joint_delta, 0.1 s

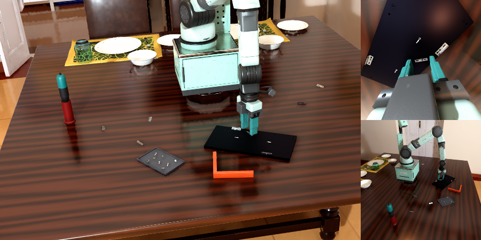R joints -20 53 -5 117 20 11 68, 392 84 36, 0 0 -100, -94 -34 0, 46. Camera 1885 -324 947, -87 9 -49, 14 99 -6

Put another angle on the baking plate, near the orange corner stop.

R501504501498500498500500
